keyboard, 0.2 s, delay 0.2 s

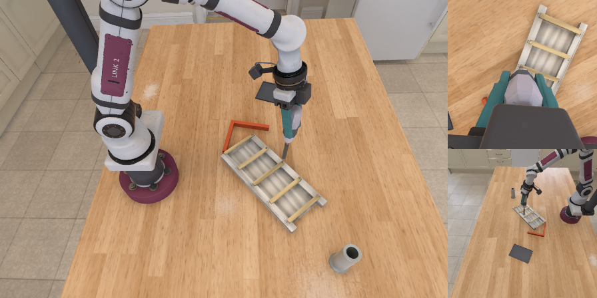R 140 533 426, 17 98 -12, -60 0 -80, 33. Camera 1489, -5 82 57, 100 6 0

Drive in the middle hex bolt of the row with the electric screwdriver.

> x10
